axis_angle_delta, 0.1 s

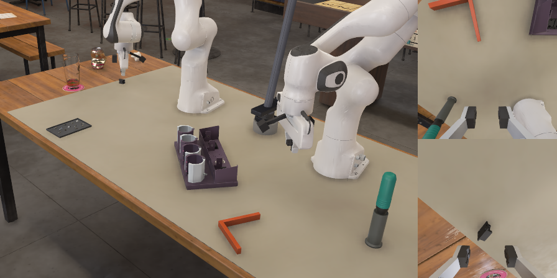R 118 -792 60, 13 4 -99, 55 83 10, 46. L 400 389 230, 0 0 -100, -57 -82 0, 29. Camera 1479 1068 888, -65 -61 -46, -70 72 4

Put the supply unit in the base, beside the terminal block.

right position: -0.1 -0.2 -0.5; rotation: -0.10 -0.18 0.98 18.4
left position: 0.0 0.0 0.0
